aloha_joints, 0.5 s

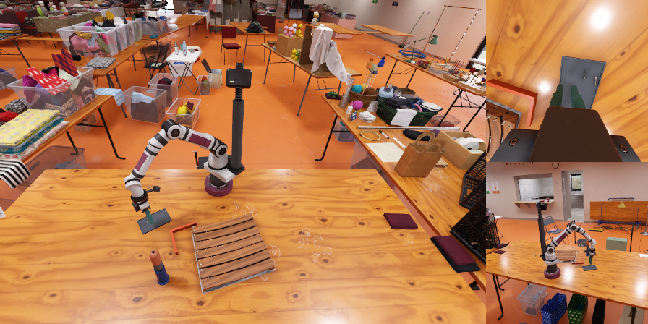R joints 8 45 94 -6 53 -18, 425 -34 51, -5 12 -99, -18 -98 -10, 16. Camera 667 728 979, -61 -50 -62, -66 75 5
[0.141, 0.782, 1.632, -0.099, 0.931, -0.315, 0.20]

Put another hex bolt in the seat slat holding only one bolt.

[0.165, 0.788, 1.678, -0.200, 0.784, -0.318, 0.20]
